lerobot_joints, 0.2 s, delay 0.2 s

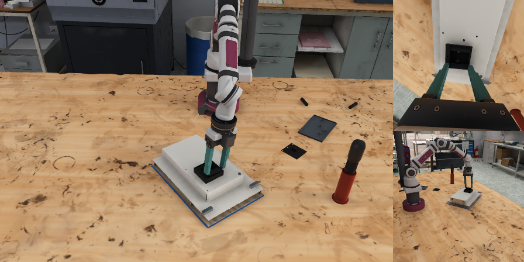R joints -1 45 81 -24 62 -49, 488 -19 103, 4 -11 -99, -61 79 -11, 48. Camera 1276 -46 815, -80 -3 -60, -4 100 0
{"j1.pos": -0.8, "j2.pos": 44.7, "j3.pos": 80.6, "j4.pos": -24.3, "j5.pos": 61.7, "j6.pos": -48.7, "grip.pos": 60}

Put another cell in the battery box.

{"j1.pos": 1.4, "j2.pos": 47.2, "j3.pos": 75.9, "j4.pos": -20.6, "j5.pos": 67.4, "j6.pos": -56.2, "grip.pos": 48}
